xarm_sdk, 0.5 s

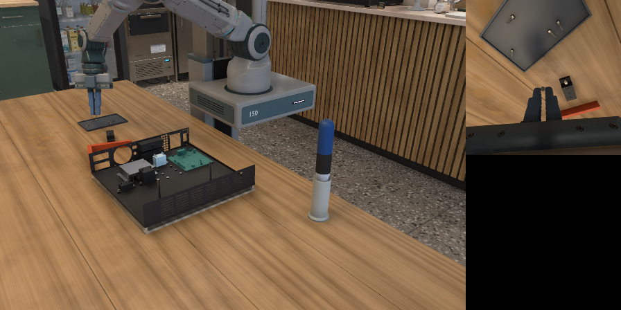R -174 -455 834, 23 -17 -96, 58 81 0, 6. Base. Camera 1145 -868 1304, -72 54 -43, 59 80 0
arm.set_servo_cartesian([-174.2, -455.2, 833.6, -180.0, 16.8, 144.4])
arm.set_gripper_position(47)
base.move(0.0, 0.0, 0.0)

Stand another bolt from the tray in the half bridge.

arm.set_servo_cartesian([-93.3, -455.6, 828.4, -180.4, -14.8, 156.0])
arm.set_gripper_position(1)
base.move(0.0, -0.1, 0.0)
